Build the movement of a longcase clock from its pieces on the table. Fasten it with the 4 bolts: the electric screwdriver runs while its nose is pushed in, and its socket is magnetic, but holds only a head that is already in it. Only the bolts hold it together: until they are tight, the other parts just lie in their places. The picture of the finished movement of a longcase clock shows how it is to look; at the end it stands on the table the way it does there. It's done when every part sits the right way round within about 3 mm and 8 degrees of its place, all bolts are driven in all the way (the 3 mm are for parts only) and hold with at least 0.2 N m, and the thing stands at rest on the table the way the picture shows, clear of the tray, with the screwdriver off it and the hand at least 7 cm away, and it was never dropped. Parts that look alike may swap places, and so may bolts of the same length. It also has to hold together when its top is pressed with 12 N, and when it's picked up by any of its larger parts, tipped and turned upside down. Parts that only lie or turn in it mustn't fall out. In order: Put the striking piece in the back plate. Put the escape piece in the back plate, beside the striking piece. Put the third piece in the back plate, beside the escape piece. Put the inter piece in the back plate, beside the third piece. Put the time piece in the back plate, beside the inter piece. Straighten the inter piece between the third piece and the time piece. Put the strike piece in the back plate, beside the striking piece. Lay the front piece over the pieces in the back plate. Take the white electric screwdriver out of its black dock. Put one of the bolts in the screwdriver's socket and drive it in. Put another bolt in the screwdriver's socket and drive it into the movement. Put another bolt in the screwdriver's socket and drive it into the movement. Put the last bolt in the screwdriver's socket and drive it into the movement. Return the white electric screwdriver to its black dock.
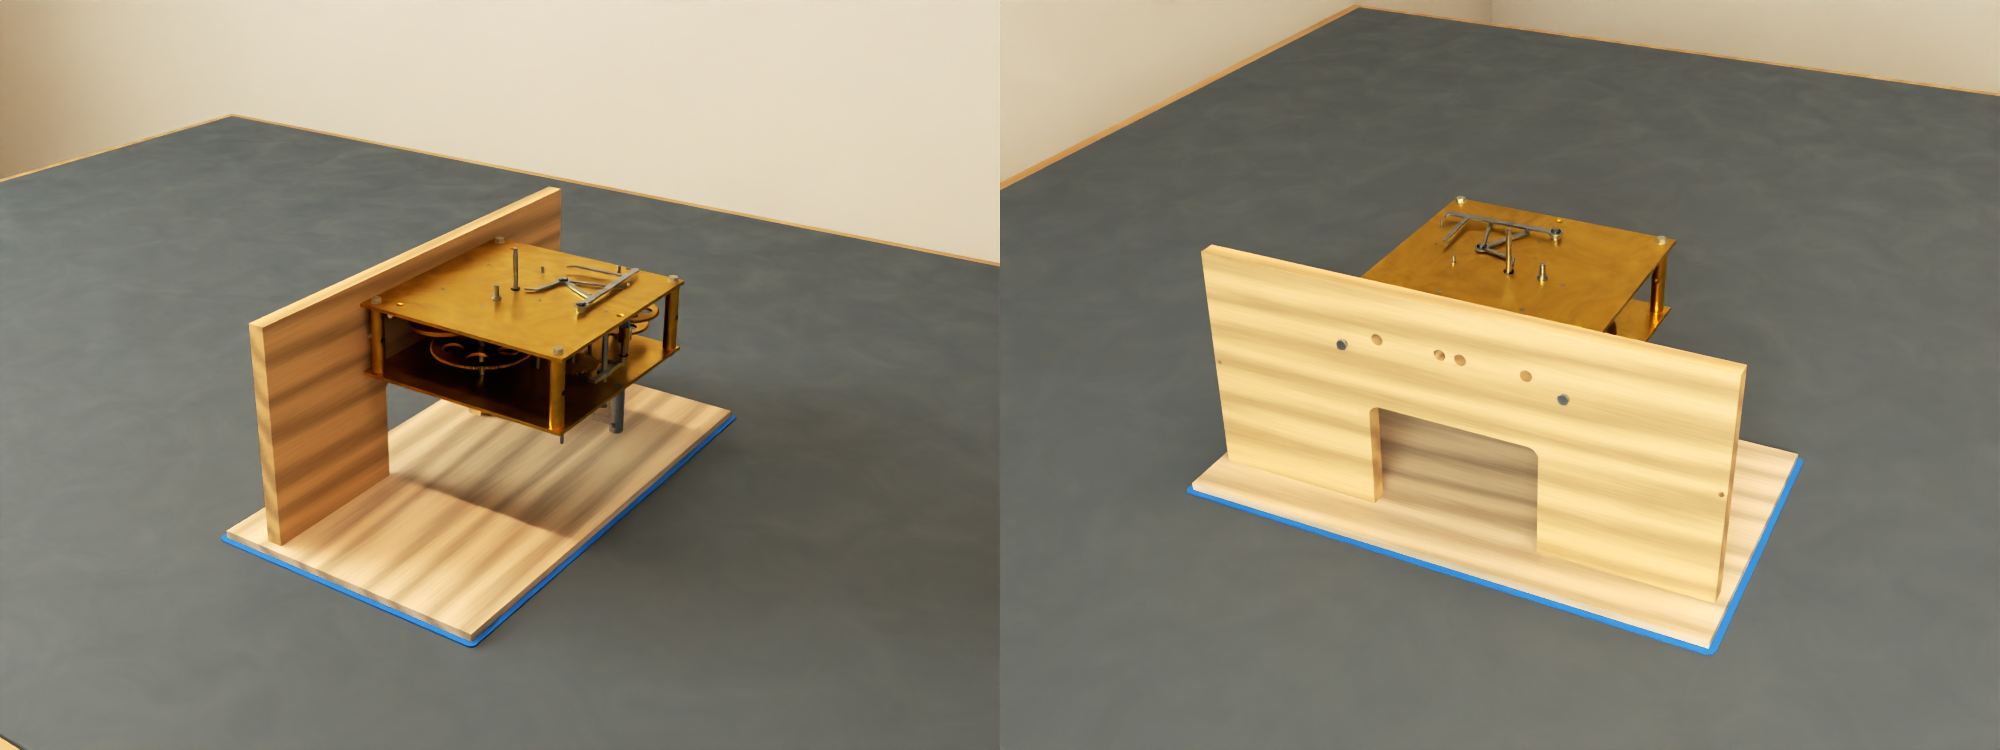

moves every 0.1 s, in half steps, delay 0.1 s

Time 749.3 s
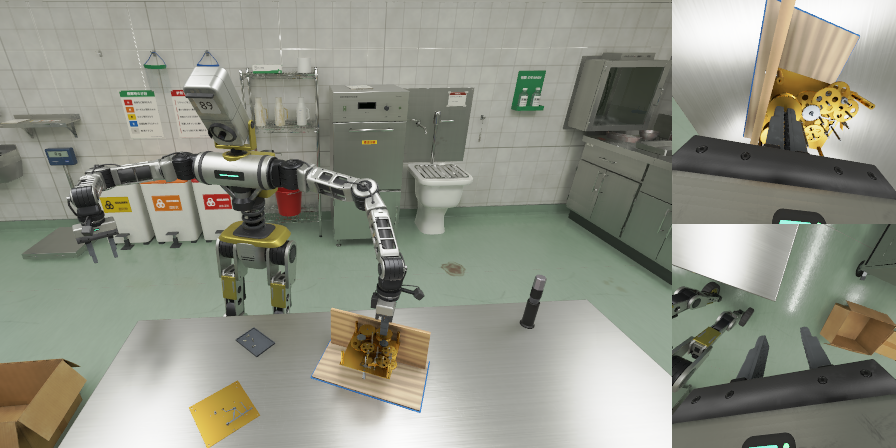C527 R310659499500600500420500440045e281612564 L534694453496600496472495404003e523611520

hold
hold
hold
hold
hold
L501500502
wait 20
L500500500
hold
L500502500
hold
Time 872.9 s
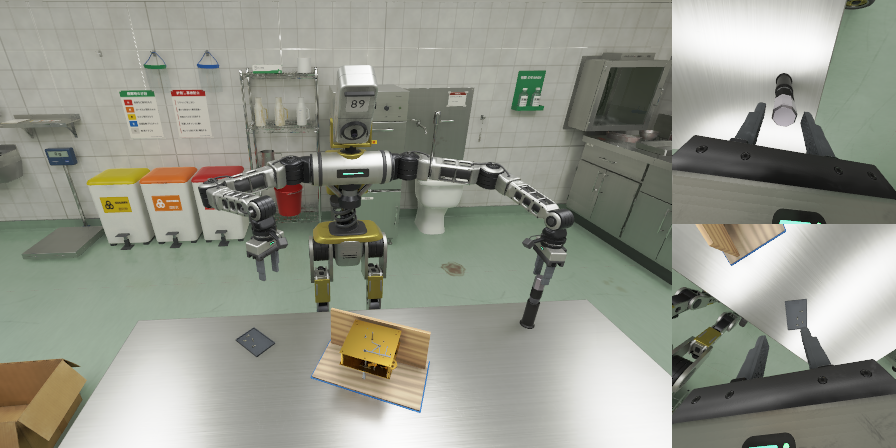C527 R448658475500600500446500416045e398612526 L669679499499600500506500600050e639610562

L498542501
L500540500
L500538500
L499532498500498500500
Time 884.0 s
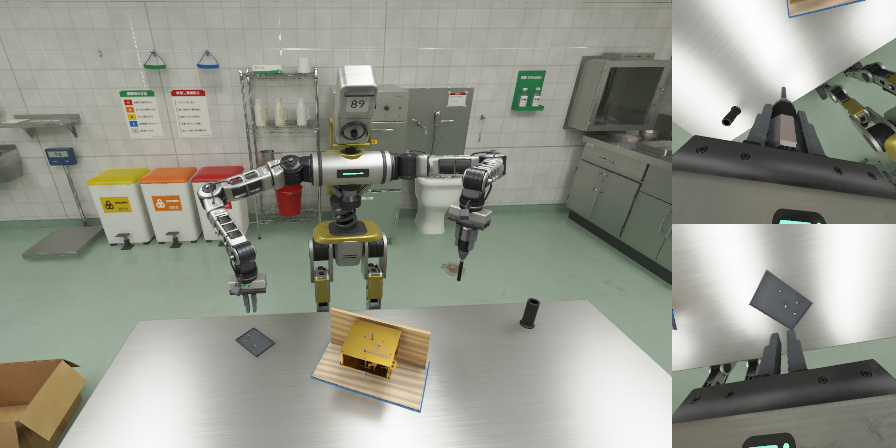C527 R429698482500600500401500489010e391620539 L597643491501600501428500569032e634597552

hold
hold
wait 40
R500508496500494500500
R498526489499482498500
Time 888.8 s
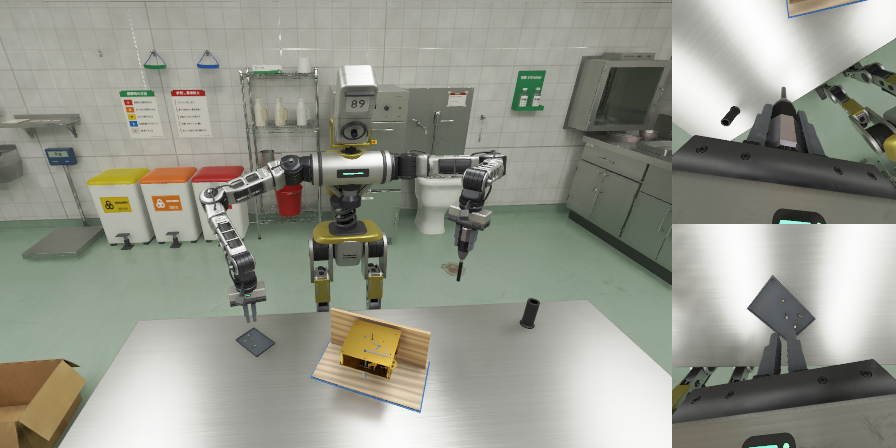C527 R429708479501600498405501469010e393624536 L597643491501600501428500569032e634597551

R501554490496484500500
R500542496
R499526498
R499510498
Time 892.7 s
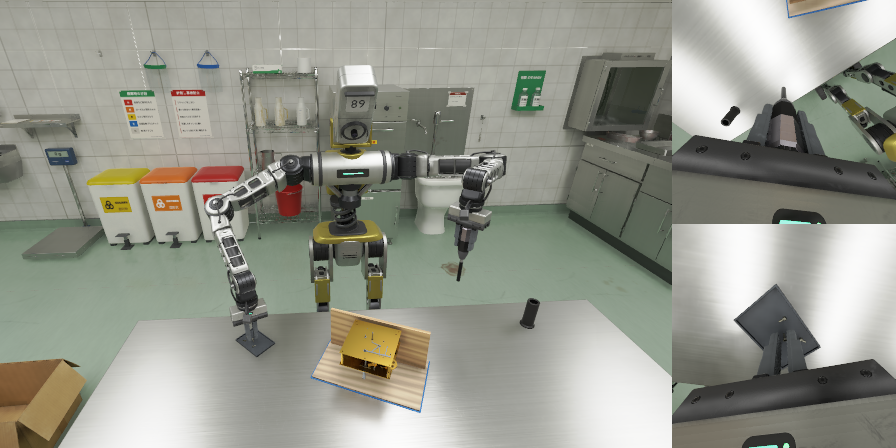C527 R429722476502600496410500456010e397630533 L597643491501600501428500569032e634597551

R501514497500524500500
R502518499500522500500
R502514499500510500500
R500512500500504500500
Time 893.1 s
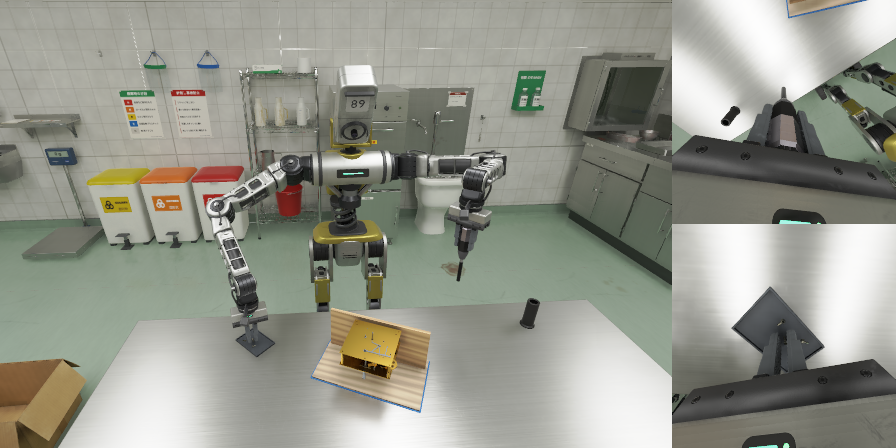C527 R429725476501600495406500467010e398632532 L597643491501600501428500569032e634597551

R500510500
R500508500
hold
R500502500500500500497
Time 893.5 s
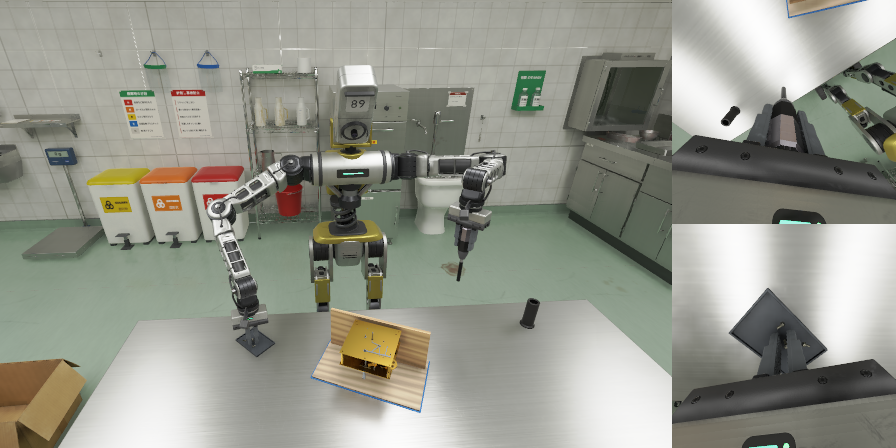C527 R429727475501600495405500469010e399633532 L597643491501600501428500569032e634597551

hold
hold
hold
R499502498500500500495
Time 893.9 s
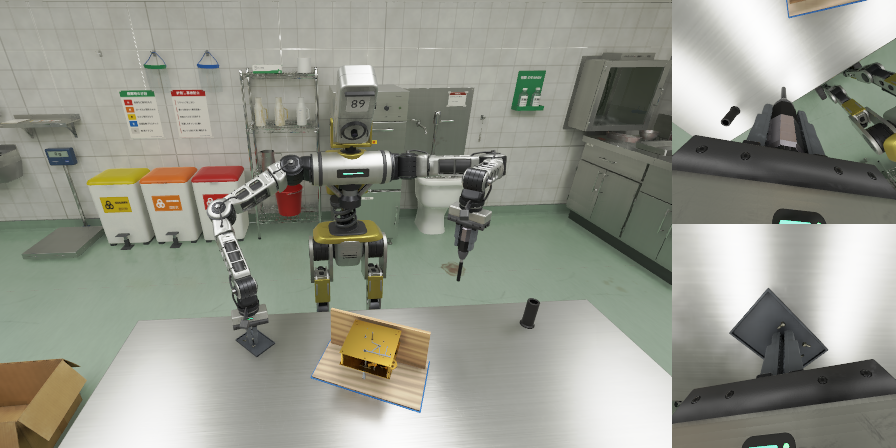C527 R429727475501600496405500469004e399633532 L597643491500600501428500569032e634597551

hold
R500502500
hold
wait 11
R500498500499500498509
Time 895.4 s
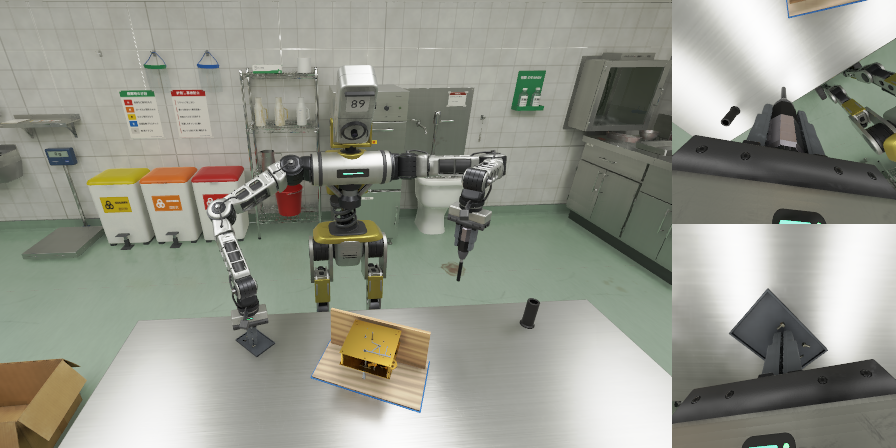C527 R429727475501600496405500469002e399633532 L597643491500600501428500569032e634597551

R502488499
R502476499e495484499
R501466497
R499466498
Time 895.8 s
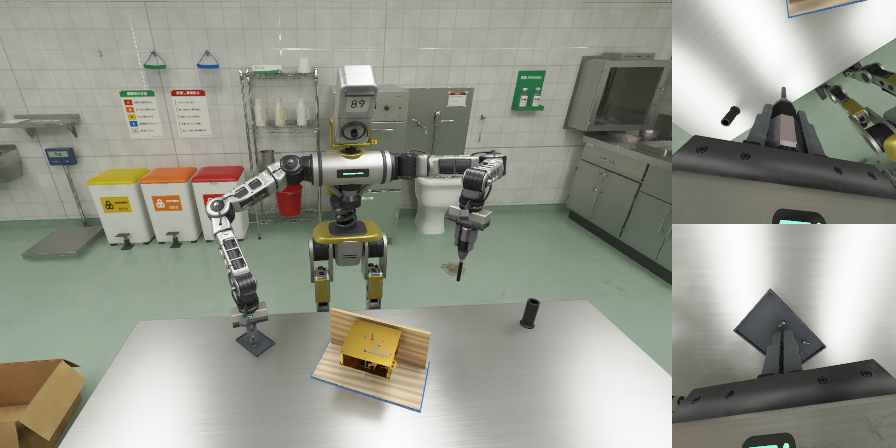C527 R429723475502600495405500469002e398631532 L597643491501600501428500569032e634597551

R500472500
R500480500
hold
hold
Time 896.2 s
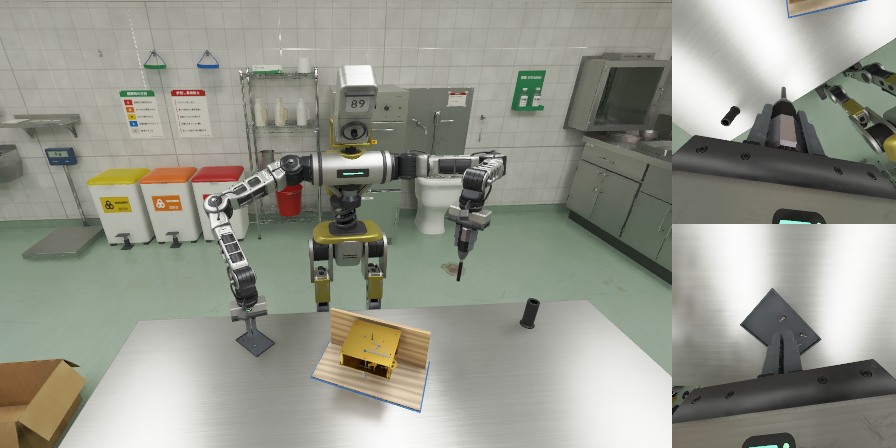C527 R429718475502600495405500469002e397628533 L597643491501600501428500569032e634597551

hold
hold
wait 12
R513498502502512492500 L486498499500496500500
R533494504506530480500 L463498497498492501500
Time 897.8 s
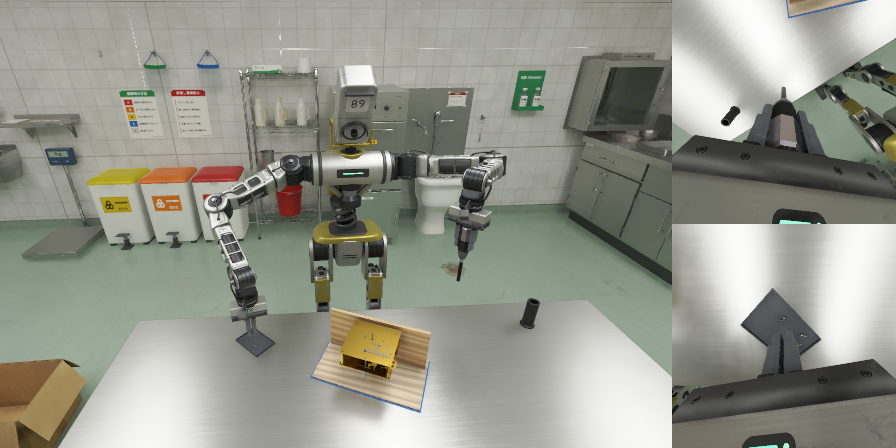C527 R430718475503600495405501470002e397628533 L597643491501600501427500569032e634597551

R548492506510544470500 L439496495499488503500
R555490506512550465500 L421496494500482504500
R558488507516552465500 L409498492500478504500
R558488507520552464500 L405500490499478503500
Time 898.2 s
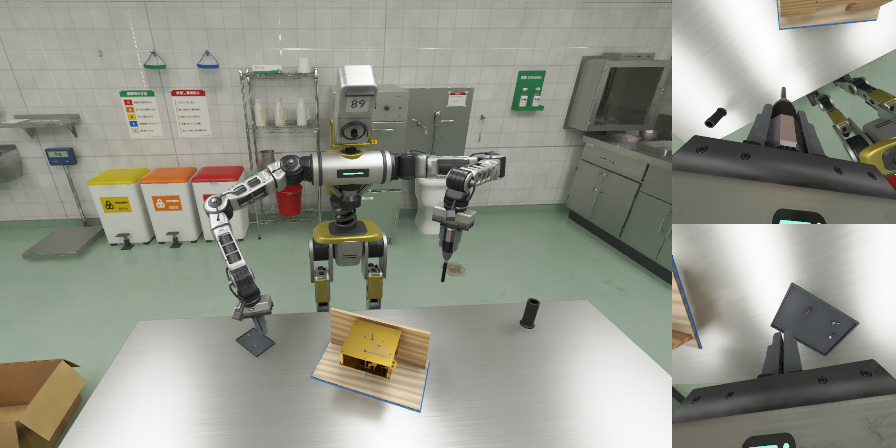C527 R440716476524597499403524505002e397630534 L582643489498600500420499560032e631596545

R560486506525550464500 L404500488499478503500
R557486505528548465500 L401498487499478505500
R557484505530548465500e505510497 L404498488500478507500e448486449
R558484507533546466500 L405500490500478504500
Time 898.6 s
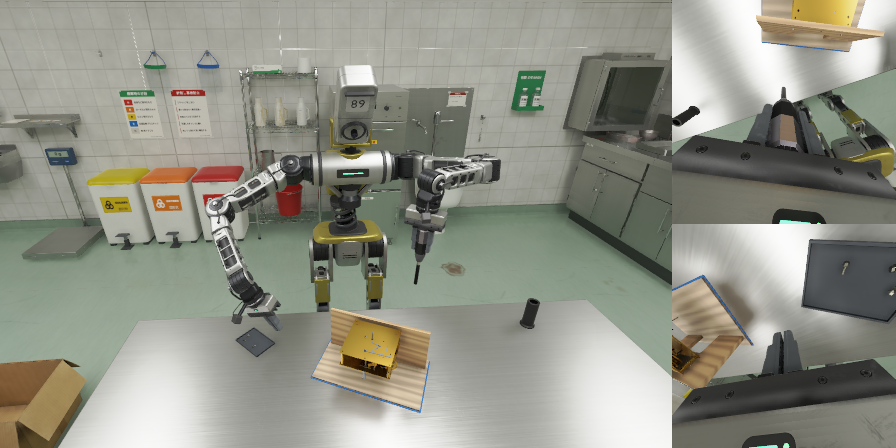C527 R453712477550587503423543546002e397633534 L560643487495600499411496546032e621594533

R558484507537542468500 L407498489500478504500
R557484505541540468500 L407496489500478504500
R555484506543538467500 L408496490500476504500
R555486506544536469500 L407498489501478506500e433490463
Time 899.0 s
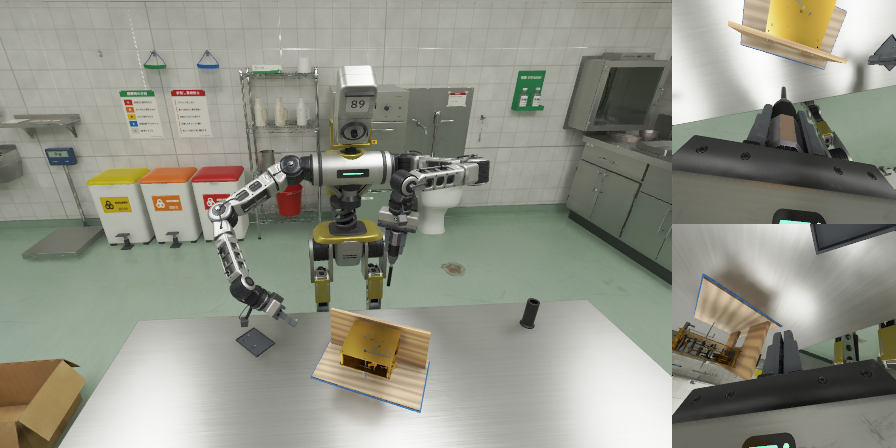C527 R466709479571570507454539580002e400636533 L540643484493600499405493529032e608592522

R556484504547532469500 L406500487501478506500
R554484505550530470500 L406498487500478504500
R548486506545524473500 L405498490500478504500
R538490505536516478500 L404496492500478504500
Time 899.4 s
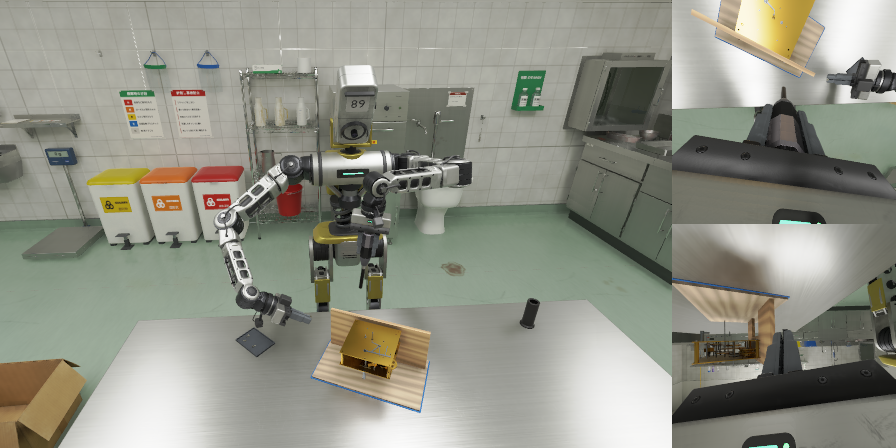C527 R478705480587548509483513598002e404642532 L518643481489599499401490512032e591591514

R523494503522508489500 L403496493501478506500e418494484
R507498500507504496500 L403498493501478506500
L417512494500480504500
R498500501500500500500 L431532495500484504500
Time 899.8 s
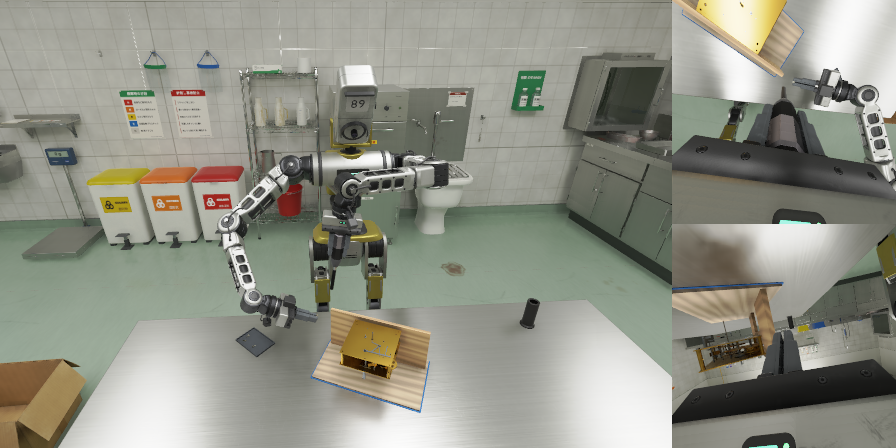C527 R482704480591540510489500599002e407646532 L497644480486599498401486495032e573591510

L457550495499490503500
L485564498
L497564499e495528496
L497554499
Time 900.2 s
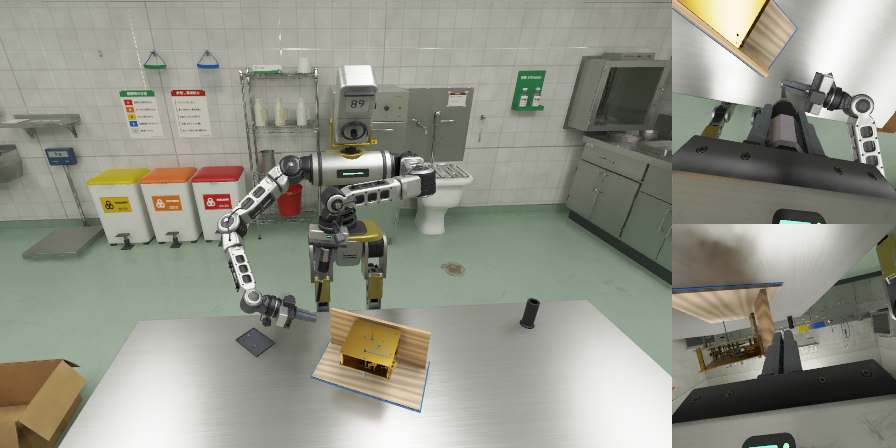C527 R482704480591540510489500599002e407646532 L489656479485599497402485489032e564597509

L495544499
L495534499
L497520499
L500506500
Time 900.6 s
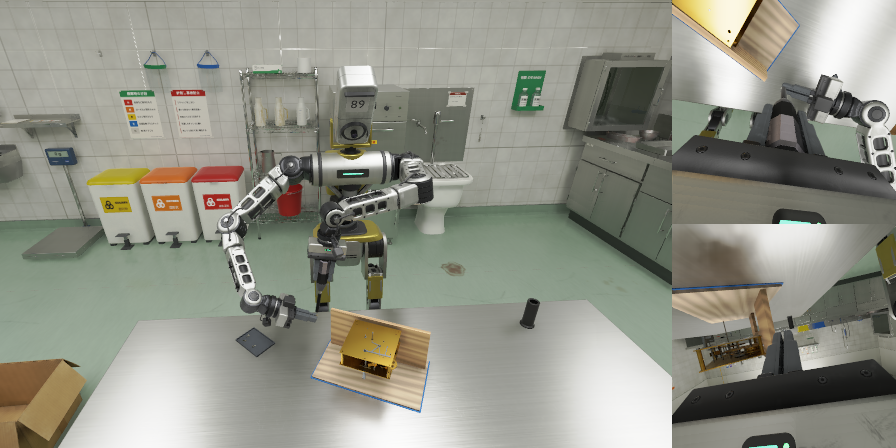C527 R482704480591540510489500599002e407646532 L488665479485599497402485489032e562602509

hold
hold
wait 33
L499502503
L500506507
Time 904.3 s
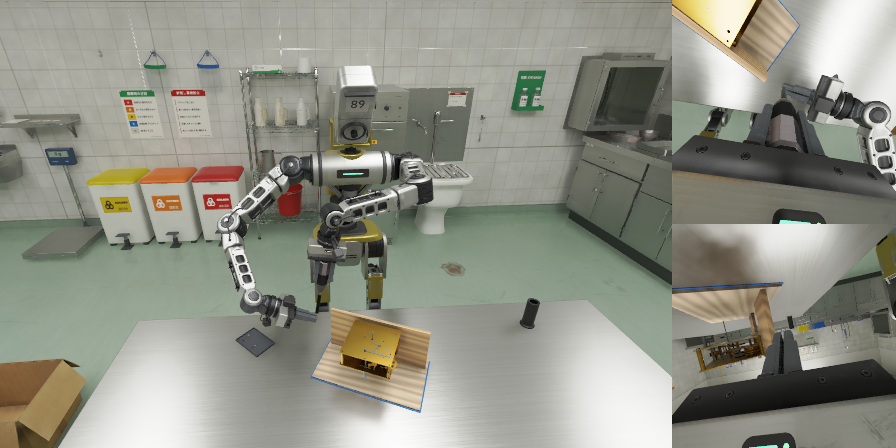C527 R482704480591540510489500599002e407646532 L488666479485599497402485489032e562603509

L500508507
L501508506
R500498500 L500506504
L498504501
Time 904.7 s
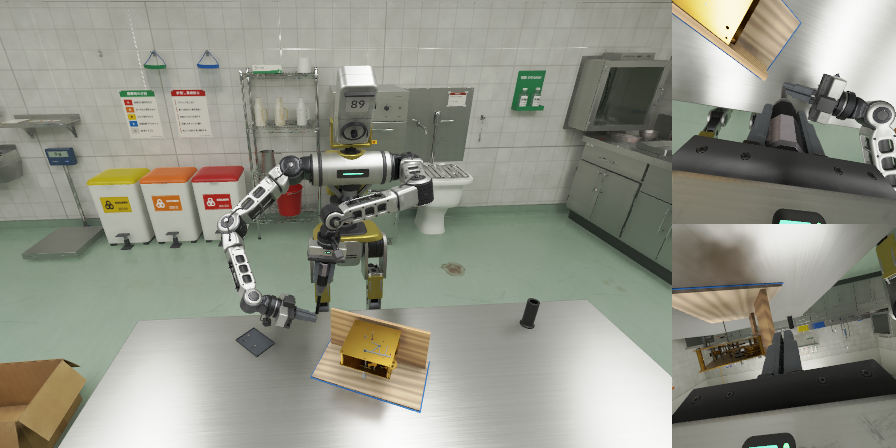C527 R482704480591540510489500599002e407646532 L488668480485599497402485489032e562604509

L500504500
L500504500
L500504500
L498504501
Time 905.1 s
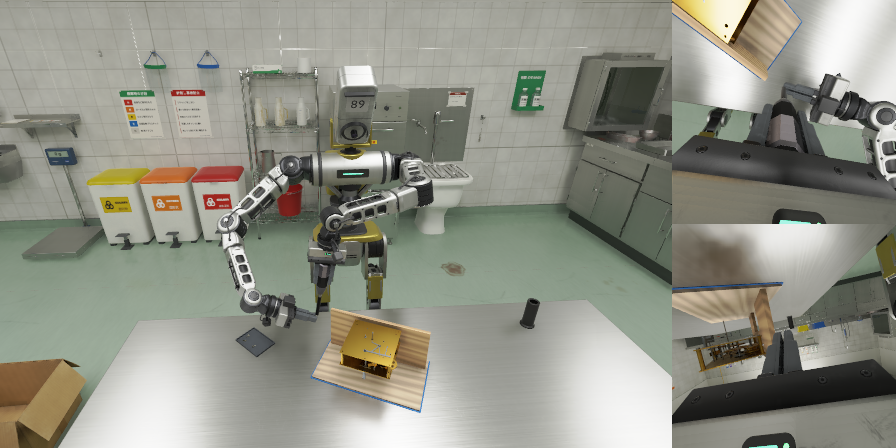C527 R482704480591540510489500599002e407646532 L488669480485599497402485489032e562604509

L498506501
L497506499
L499506498
L498508501500500500500
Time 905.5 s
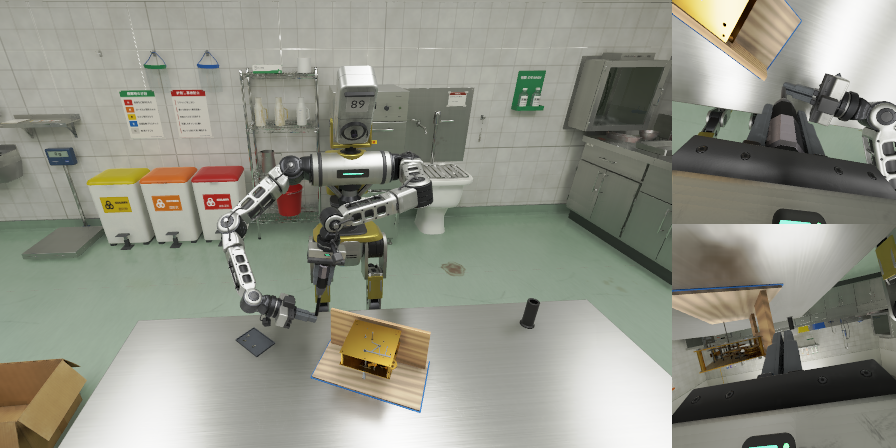C527 R482705480591541510489500599002e407646532 L487670480485599497402485489032e562605509

L498510501
L497510499
hold
hold
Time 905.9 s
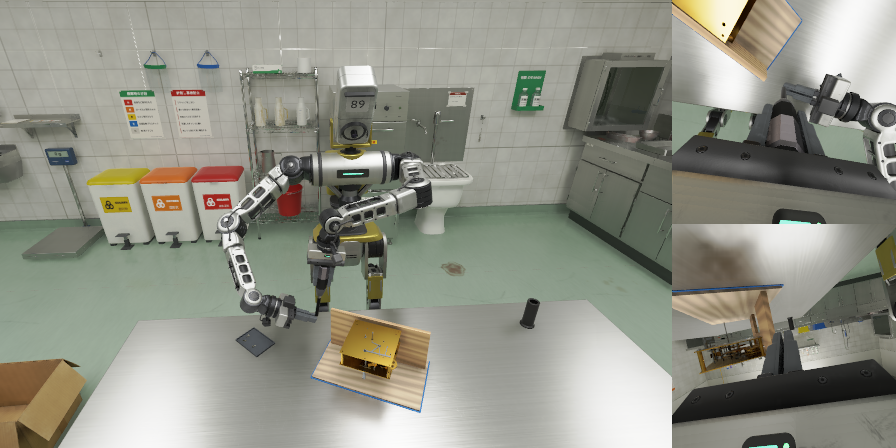C527 R482705480591541510489500599003e407646532 L487671480485599497402485489032e561605509

L503506501500500507500
L511506503498500515500e538504498
Re502496496 L515508502498500520500
L515508502498500520500
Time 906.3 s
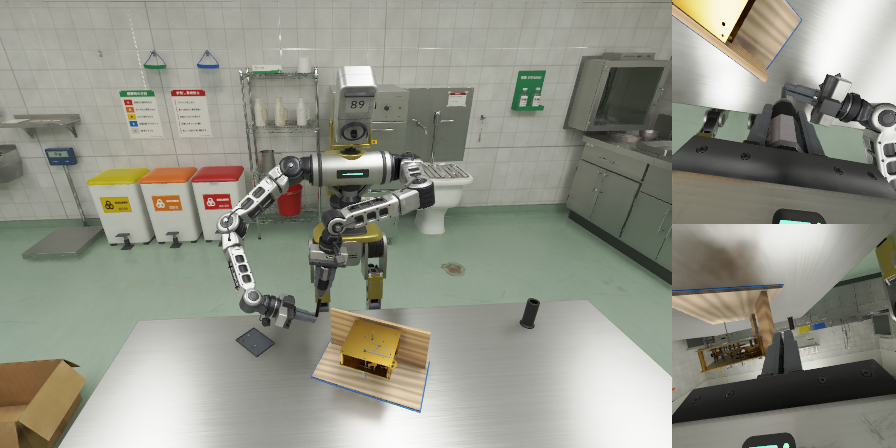C527 R482705480591541509490500599003e406646532 L488671480481598497402481489032e565606508

L515508502497500518500
L515512505499502517500
R505498501 L515510502500502519500
R504496502 L514510503499500517500
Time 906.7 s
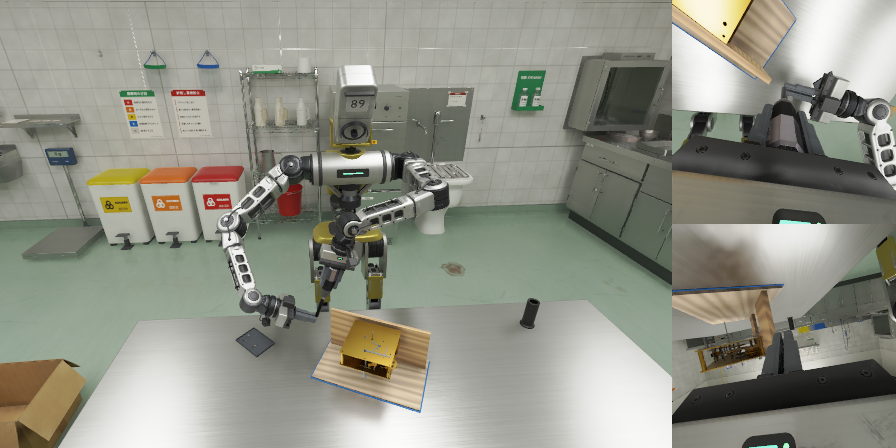C527 R482705480591541510489500599003e407645531 L493672481468595496406468490032e576607509

hold
R503496501 L494502501500500500500
L494504501
L501506502500502504500
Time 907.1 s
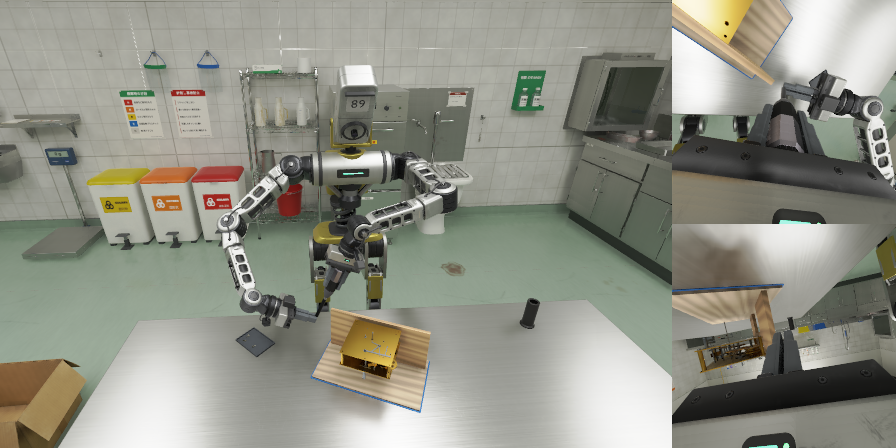C527 R482705480591541510489500599003e407645531 L494673481462592495408462489032e581609510

L505506501
L502504503499500503500
L499502503
L501498502
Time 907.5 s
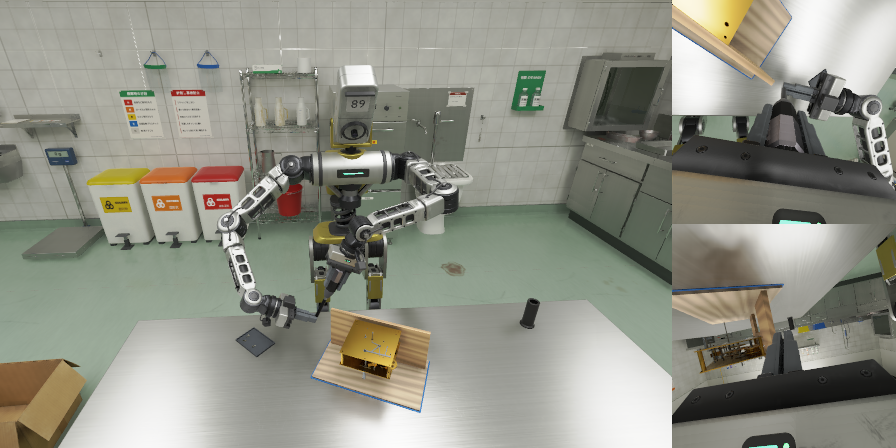C527 R482705480591541510489500599003e407645531 L495673481460591495409460490033e583610510

R503496501 L503496501
hold
hold
hold
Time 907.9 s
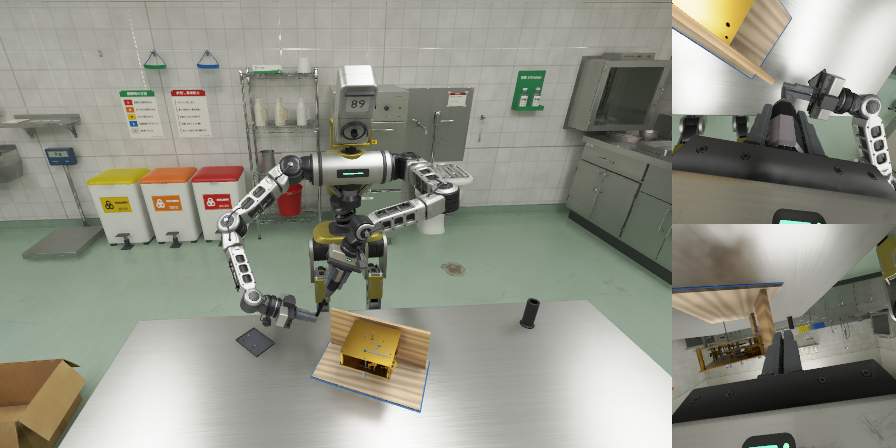C527 R482704480591540510489500599002e407645531 L495673481460591495409459490033e584610510

hold
hold
hold
L500500500
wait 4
R500500500500500500515
R500500500500500500509
hold
hold
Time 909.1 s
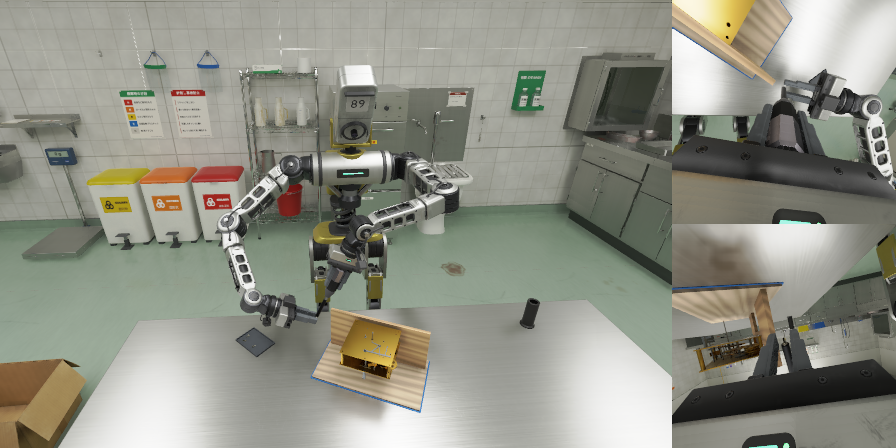C527 R482704480591540510489500599016e407645531 L495673481460592495409460490033e583610510

hold
hold
R496498500
R486494499
R476490498
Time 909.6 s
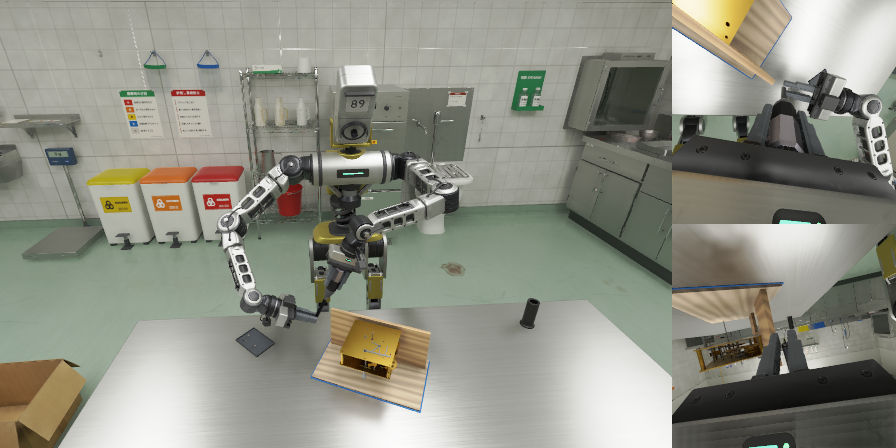C527 R482704480591540510489500599011e407645532 L495673481460591495409460490033e583610510

R471488499
R473488498
R478490499
R483492499
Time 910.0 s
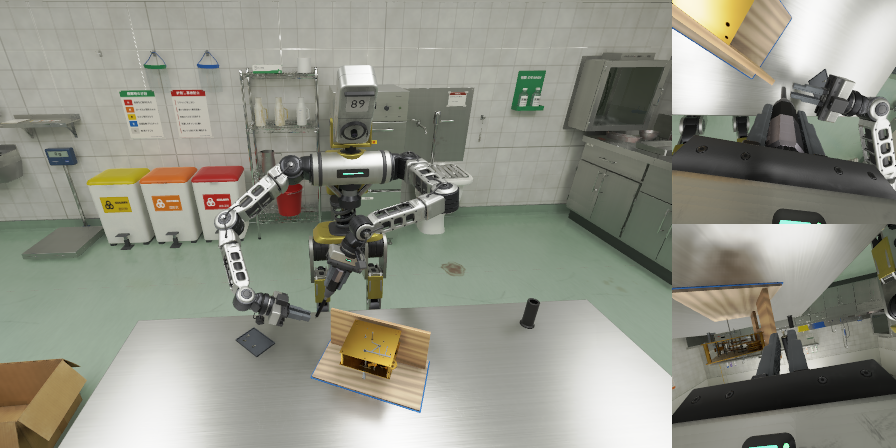C527 R476702480591540510489500599011e404643533 L495673481460591495409460490033e583610510

hold
hold
hold
R500500500
hold
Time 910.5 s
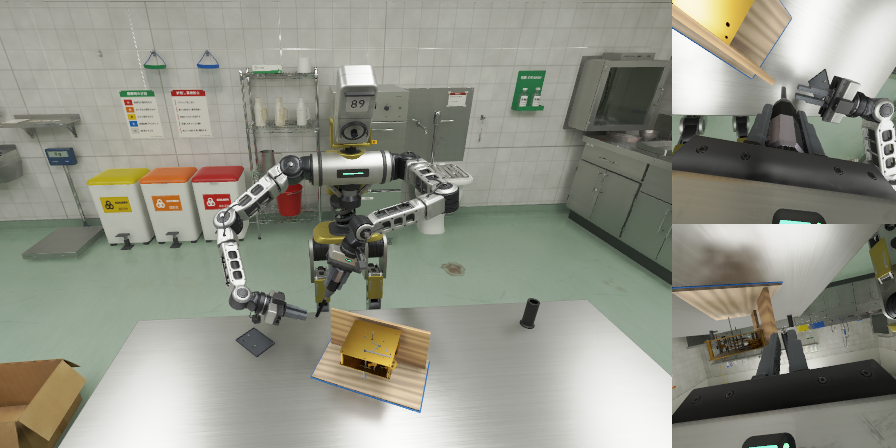C527 R474701480591540510489500599011e403642533 L495673481460591495409460490033e583610510

hold
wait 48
R495490499485492507500 L500486500
R488476496464482515500 L500468500
R481466495449472519500 L501446502
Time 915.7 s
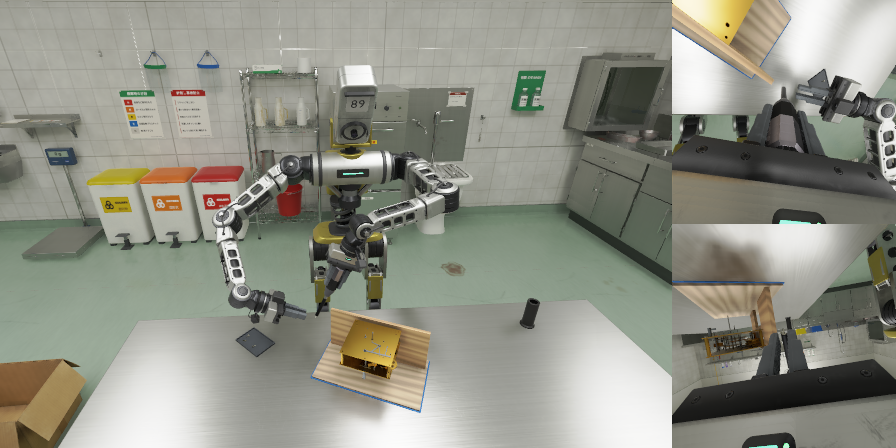C527 R473699479589544510485508598011e403641533 L495671481460591495409460490033e584610510

R476464496442466524500 L502430499502498499500
R476462496443462525500 L515422491505490497500
R477462497445458524500 L532422483510480494500
R477460497447454525500 L551438472514466489500
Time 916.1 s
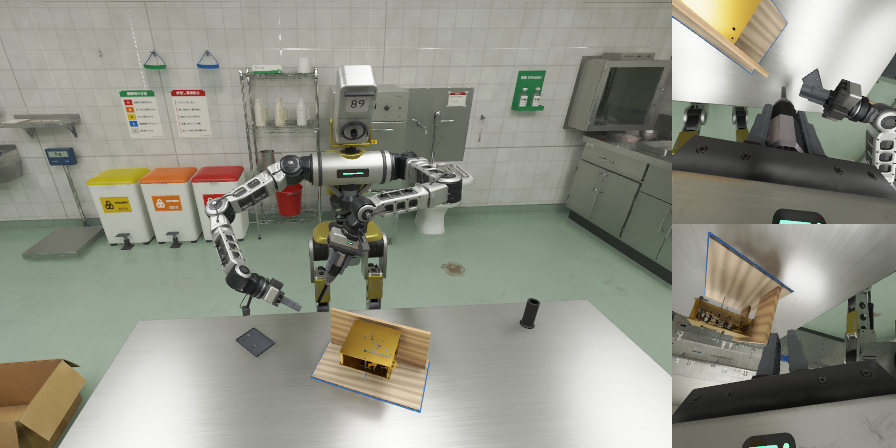C527 R468691478577563509456542579011e397633535 L498656480462592495409462484033e585603511

R475458497450452526500e486460499 L563460462517454485500
R474460495453450526500 L571482455518448484500
R475460494455448527500 L579494452519446481500e505478504
R475458494460444527500 L580498451516444481500
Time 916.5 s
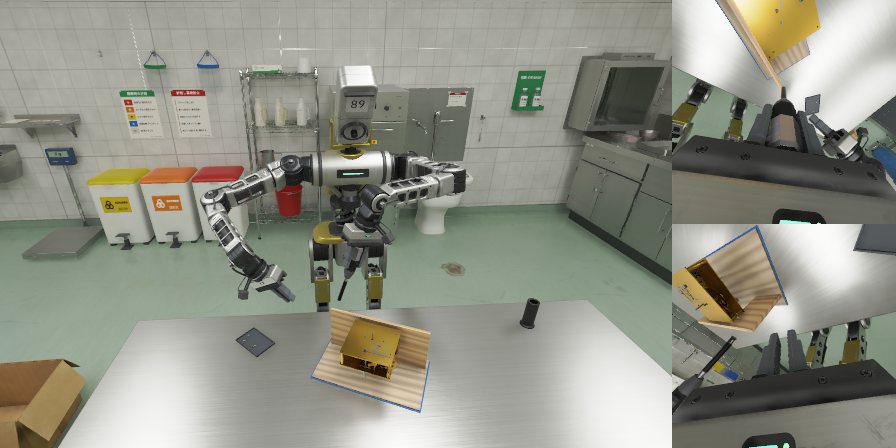C527 R463682477559580507423553536011e394625535 L512649471474597497418477448033e587596512

R476458496465442528500 L578498451514442480500
R476458496468440529500 L579500452512442481500
R474456495470440528500 L579500452509442480500
R474456495474438527500 L576498456506446480500e487488498
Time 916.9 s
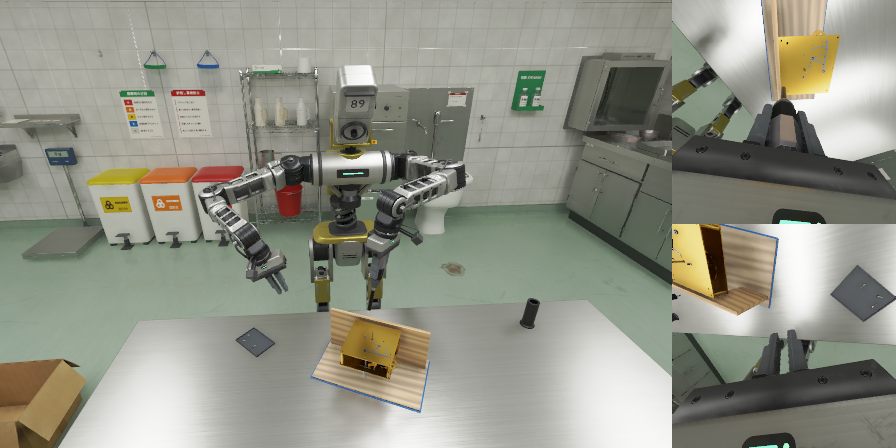C527 R457673476537593505409538484011e394620533 L530649460490599500447494416032e586593512

R475456497478436530500 L569498463503452482500
R475456497483434529500 L552498471501462486500
R475456497485434530500 L535498481501474490500
R476462496490442527500 L517496490500486496500
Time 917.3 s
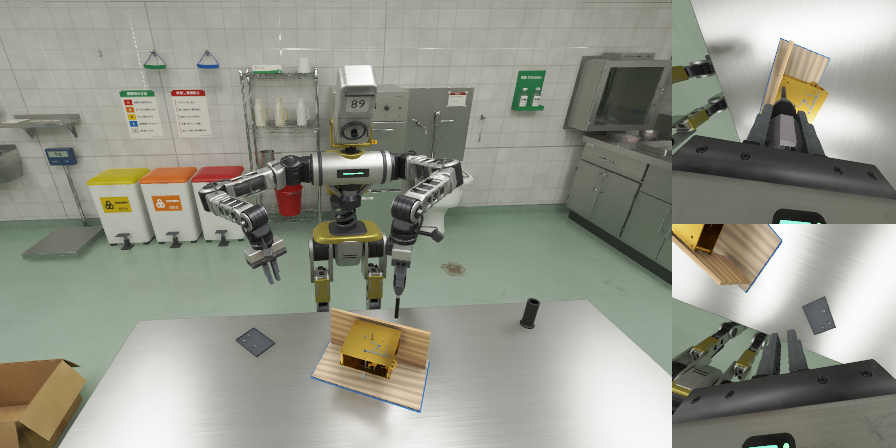C527 R451663475514599502424512436011e396617529 L544649453502600501478502403032e584592512

R480468498495454522500 L505496497499496498500
R487480498499472514500
hold
R500500500500498500500
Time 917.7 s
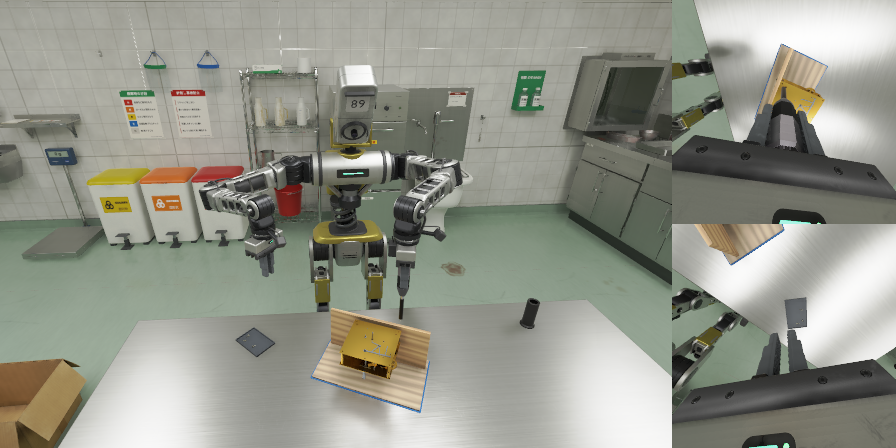C527 R448657475500600501445500417011e398614526 L545648452503600501481502402032e583592512

L500498500
hold
hold
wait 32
L499500503
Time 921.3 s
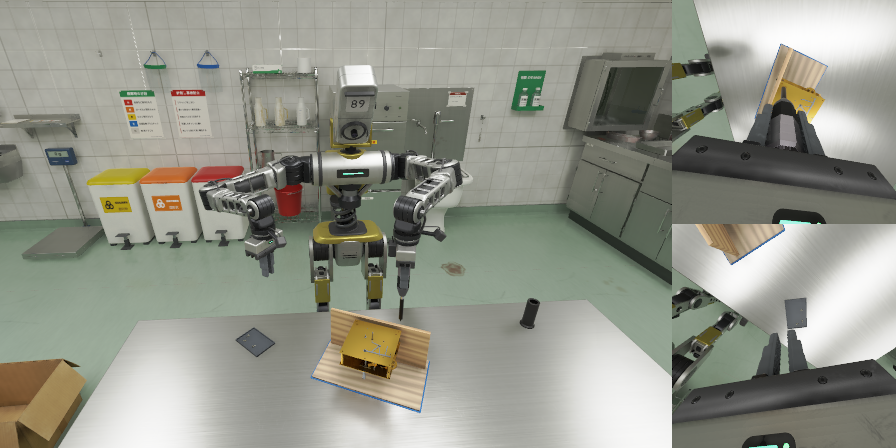C527 R448657475500600500445501416011e398614526 L545648452503600501481502402032e583592512

L499504505
L498510508
L500516507
L500518504
